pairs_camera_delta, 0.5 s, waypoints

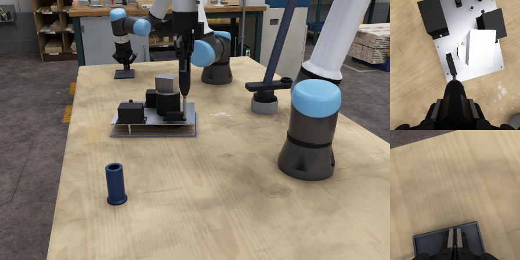R -350 -329 1881, 2 73 69, 100 3 -7, 2. L -30 -207 1114, -2 90 43, 28 -41 87, 34. Camera 510, 0 -91 -41

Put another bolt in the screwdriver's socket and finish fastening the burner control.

R: position x=+0 y=+1 z=+1 rotation rx=-0.1 ry=+0.0 rz=+0.0 grip=-2 | L: position x=+0 y=+9 z=+4 rotation rx=+0.3 ry=+0.1 rz=-0.3 grip=-10
